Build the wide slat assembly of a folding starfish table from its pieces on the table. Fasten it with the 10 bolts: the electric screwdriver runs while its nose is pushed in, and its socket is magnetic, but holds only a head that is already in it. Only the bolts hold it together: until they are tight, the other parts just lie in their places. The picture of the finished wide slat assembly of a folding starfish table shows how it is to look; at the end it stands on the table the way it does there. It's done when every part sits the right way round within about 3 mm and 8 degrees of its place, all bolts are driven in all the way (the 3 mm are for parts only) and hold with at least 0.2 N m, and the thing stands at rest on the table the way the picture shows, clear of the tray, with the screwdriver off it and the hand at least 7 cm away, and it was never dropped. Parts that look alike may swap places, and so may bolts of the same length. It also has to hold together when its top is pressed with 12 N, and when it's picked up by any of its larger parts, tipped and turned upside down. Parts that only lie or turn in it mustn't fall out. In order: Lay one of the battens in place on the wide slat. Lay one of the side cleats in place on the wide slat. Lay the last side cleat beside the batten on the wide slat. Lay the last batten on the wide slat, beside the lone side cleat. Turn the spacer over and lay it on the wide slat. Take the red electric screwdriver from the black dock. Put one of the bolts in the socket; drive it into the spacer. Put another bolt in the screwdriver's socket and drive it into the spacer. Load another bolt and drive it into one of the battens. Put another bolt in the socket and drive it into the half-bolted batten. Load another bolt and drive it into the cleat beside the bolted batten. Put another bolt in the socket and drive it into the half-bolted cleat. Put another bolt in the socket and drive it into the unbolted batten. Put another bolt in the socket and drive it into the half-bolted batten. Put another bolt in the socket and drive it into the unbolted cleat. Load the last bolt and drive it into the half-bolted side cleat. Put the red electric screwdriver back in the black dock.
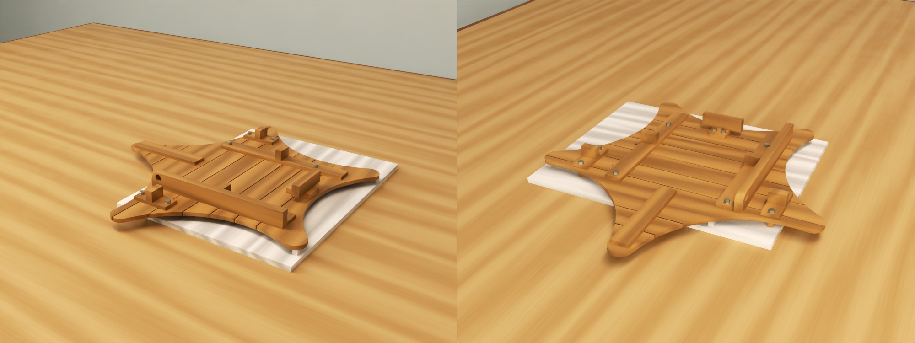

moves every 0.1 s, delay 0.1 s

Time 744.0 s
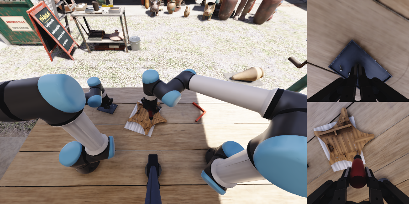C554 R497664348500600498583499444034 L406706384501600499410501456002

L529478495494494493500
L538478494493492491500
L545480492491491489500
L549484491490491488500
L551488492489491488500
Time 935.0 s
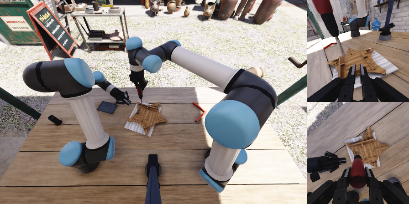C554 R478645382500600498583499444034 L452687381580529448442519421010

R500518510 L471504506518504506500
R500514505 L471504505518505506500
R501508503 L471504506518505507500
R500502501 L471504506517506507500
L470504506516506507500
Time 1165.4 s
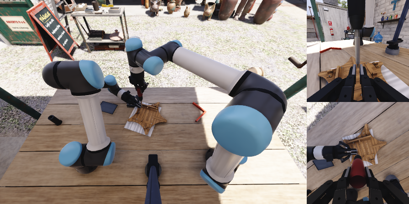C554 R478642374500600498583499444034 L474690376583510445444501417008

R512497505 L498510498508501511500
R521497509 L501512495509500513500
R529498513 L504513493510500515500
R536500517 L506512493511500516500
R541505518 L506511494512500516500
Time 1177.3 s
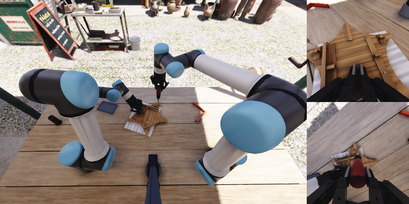C554 R510654389500600498583499444034 L477705371558571461444501417008

R500505499
R500508499
R500509499
R500510500
R500509500
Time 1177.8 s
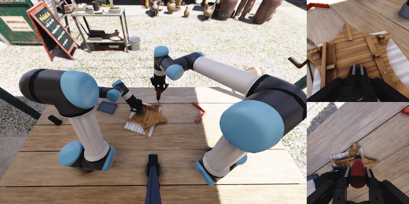C554 R510659388500600498583499444034 L477705371558571461444501417008

R501508500
R500506500
R500504500
R500504500
hold
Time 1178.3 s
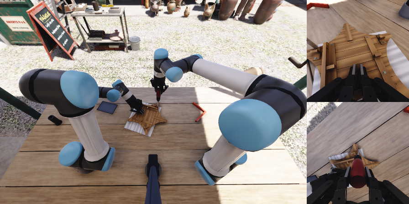C554 R510662388499600498583499444034 L477705371558571461444501417008

R500504500
hold
hold
hold
R500504499
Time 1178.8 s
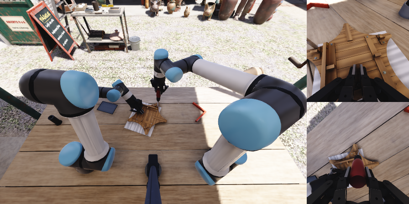C554 R510662388500600498583499444034 L477705371558571461444501417008

hold
R500504500
hold
hold
hold
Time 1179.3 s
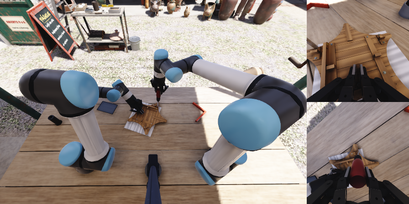C554 R510662388500600498583499444034 L477705371558571461444501417008

R500504499
hold
hold
R500504500
hold
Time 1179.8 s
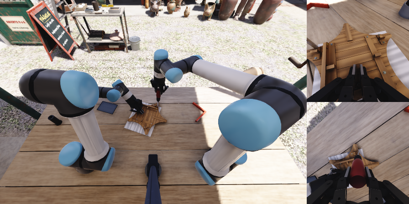C554 R510663388500600498583499444034 L477705371558571461444501417008

hold
R500504500
hold
R500504500
hold
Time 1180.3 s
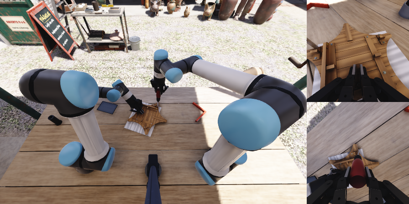C554 R510663388500600498583499444034 L477705371558571461444501417008

R500505500
hold
hold
hold
hold
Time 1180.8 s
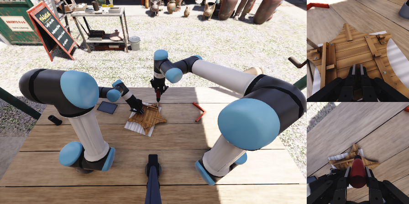C554 R510663388500600498583499444034 L477705371558571461444501417008

hold
hold
hold
hold
R500504500
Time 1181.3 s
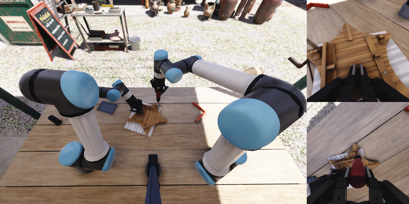C554 R510663388500600498583499444034 L477705371558571461444501417008

hold
hold
R500504499
hold
R500504500
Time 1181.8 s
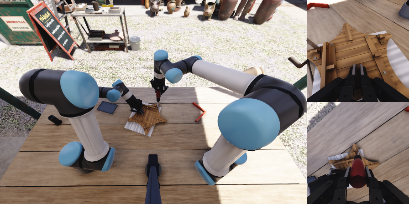C554 R510664388500600498583499445034 L477705371558571461444501417008

hold
hold
hold
hold
hold
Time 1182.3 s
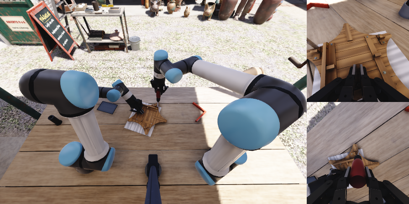C554 R510664388500600498583499444034 L477705371558571461444501417008

hold
hold
hold
hold
hold
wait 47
